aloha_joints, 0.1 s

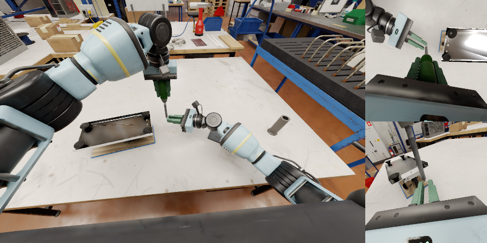R joints 65 20 -47 81 101 -35 117, 598 24 93, 34 92 -19, 94 -34 -1, 12. L joints 118 6 -74 59 82 -104 53, 606 40 239, 0 1 -100, 0 100 1, 31. Torso joints 396. Base. Camera 196 -6 537, 65 -5 -76, -8 -100 0
[2.059, 0.101, -1.293, 1.030, 1.425, -1.819, 0.917, 0.28, 1.133, 0.350, -0.816, 1.416, 1.764, -0.614, 2.041, 0.11, 0.396, 0.000, 0.000, 0.000]

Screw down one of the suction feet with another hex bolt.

[2.077, 0.103, -1.281, 1.028, 1.433, -1.839, 0.916, 0.01, 1.124, 0.374, -0.801, 1.434, 1.781, -0.642, 2.011, 0.11, 0.397, 0.000, 0.000, 0.000]
